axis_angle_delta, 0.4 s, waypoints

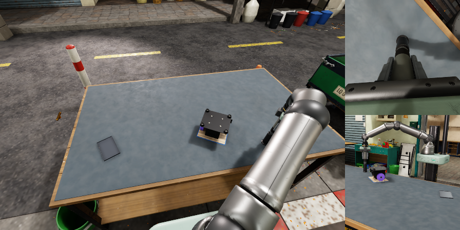R 479 -538 154, 3 2 -100, -71 71 -1, 35. Base. Camera 12 135 841, 69 -13 -71, -18 -98 0

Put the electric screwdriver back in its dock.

position: -0.1 0.1 -0.3; rotation: -0.47 0.85 0.25 0.1; gripper: 2.6
